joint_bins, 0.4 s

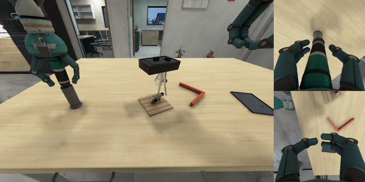R joints 75 70 -49 111 93 -101 58, 428 -258 244, -1 -2 -100, 100 -2 -1, 6, tips 0 -12 129, 12 11 131, -12 11 131. L joints 69 60 -56 93 80 -93 -14, 490 270 127, -3 5 -100, -51 86 6, 51, tips 0 35 145, 12 -34 147, -12 -34 147. Torso joints 476. Base. Head 0 35. Camera 196 0 286, 82 0 -57, 0 -100 0

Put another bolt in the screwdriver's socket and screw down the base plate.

128 128 128 128 128 128 128 13 128 128 128 128 128 128 128 128 128 127 128 128 128 127 129 128 103 128 128 128 128 128 128 128 128 128 128 128 128 128 128 128
